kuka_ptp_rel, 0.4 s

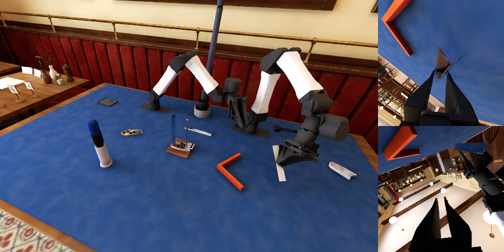R joints 84 37 97 -43 148 9, 258 250 148, 90 44 0, -44 88 16, 15. L joints -37 -1 119 43 63 -8, 337 420 76, 51 -19 -84, -31 87 -38, 29. Camera 900 226 560, -77 -26 -58, -35 94 4

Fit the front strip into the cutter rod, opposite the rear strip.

L: PTP_REL {A1 7.79, A2 3.27, A3 -4.88, A4 9.52, A5 1.99, A6 18.93}
L: GRIP(26.1)
